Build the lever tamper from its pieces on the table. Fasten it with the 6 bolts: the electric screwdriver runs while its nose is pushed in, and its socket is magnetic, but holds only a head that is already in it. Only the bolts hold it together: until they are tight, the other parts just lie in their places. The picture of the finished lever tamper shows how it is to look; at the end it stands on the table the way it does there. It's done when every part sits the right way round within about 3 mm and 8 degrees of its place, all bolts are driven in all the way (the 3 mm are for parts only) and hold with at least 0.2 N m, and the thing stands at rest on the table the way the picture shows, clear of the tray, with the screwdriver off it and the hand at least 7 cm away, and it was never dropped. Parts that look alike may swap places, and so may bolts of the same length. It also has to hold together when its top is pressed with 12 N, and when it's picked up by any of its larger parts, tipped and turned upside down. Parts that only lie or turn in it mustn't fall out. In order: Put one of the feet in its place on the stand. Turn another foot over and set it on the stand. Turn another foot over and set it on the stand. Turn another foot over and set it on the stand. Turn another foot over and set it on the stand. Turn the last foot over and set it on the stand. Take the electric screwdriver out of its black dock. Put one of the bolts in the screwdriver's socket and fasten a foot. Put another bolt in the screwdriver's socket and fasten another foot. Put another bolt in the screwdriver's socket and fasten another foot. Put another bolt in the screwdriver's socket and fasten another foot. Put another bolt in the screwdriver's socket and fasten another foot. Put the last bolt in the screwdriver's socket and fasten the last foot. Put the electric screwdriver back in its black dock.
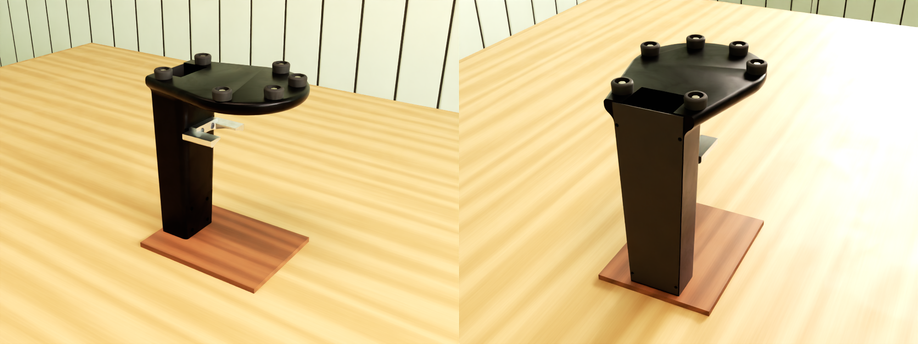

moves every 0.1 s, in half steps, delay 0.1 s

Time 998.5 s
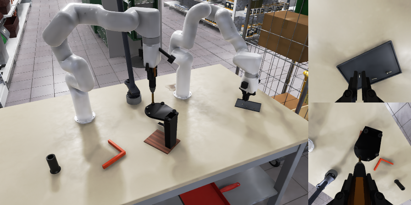C533 R492622498500600499464499407030e390571523 L638701566500600500559500419009e566574604

hold
hold
hold
hold
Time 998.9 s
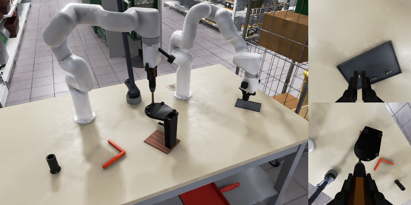C533 R492622498500600500464500407030e390571522 L638701566500600500559500419009e566574604

hold
hold
hold
hold
